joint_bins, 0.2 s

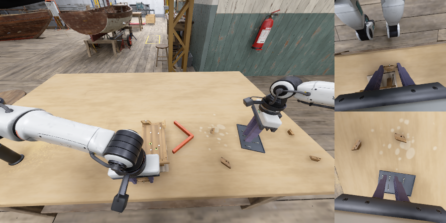R joints 107 63 -121 95 -84 73 -44, 464 -384 799, 0 0 -100, 96 -29 0, 26. L joints 86 29 -102 130 -107 83 -74, 305 80 780, 9 0 -100, -3 100 0, 49. Torso joints 283. Base. Camera 153 -3 1257, 73 -2 -68, -3 -100 0

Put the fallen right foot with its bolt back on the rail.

128 128 128 128 128 128 128 52 129 142 126 136 127 127 122 93 128 128 128 128
